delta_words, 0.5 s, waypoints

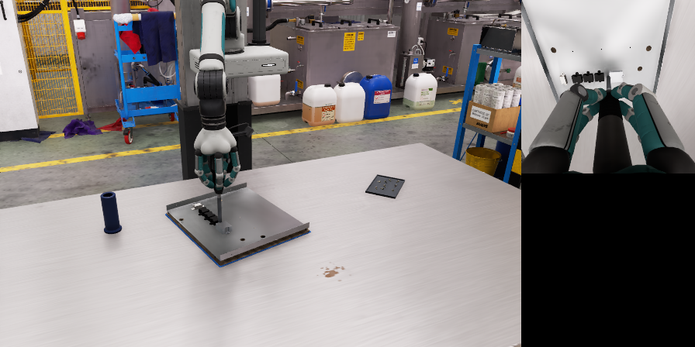R -111 500 1081, 2 100 0, -39 1 -92, 22, tips 0 -18 146, 20 -6 147, 11 17 147, -11 15 146, -16 -5 146. Base. Camera 650, 0 40 91, 100 0 0

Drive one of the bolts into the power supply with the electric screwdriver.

R down 6 tipaway 0 close 2t501527482i461517466m478463463r526470467l528512479 B500500500
